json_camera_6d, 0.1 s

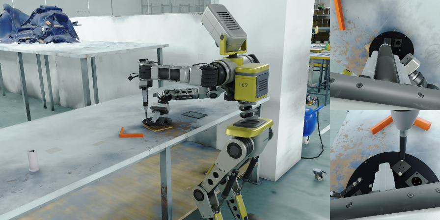R -67 63 2012, -39 75 -53, -87 -11 49, 0. L -113 -64 1977, 4 96 27, 14 -28 95, 30. Base. Camera 649, -3 -96 -27
{"right": {"position": [-0.067, 0.063, 2.012], "rotation": [-0.307, -0.647, -0.698, -0.867, -0.113, 0.485], "gripper": 0.000}, "left": {"position": [-0.113, -0.064, 1.977], "rotation": [-0.990, 0.000, 0.144, 0.139, -0.275, 0.951], "gripper": 0.030}, "base": [0.000, 0.000, 0.000]}

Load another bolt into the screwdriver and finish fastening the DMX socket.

{"right": {"position": [-0.066, 0.065, 2.013], "rotation": [-0.312, -0.643, -0.700, -0.866, -0.110, 0.487], "gripper": 0.000}, "left": {"position": [-0.111, -0.064, 1.975], "rotation": [-0.990, -0.001, 0.142, 0.137, -0.279, 0.951], "gripper": 0.020}, "base": [0.000, 0.000, 0.000]}
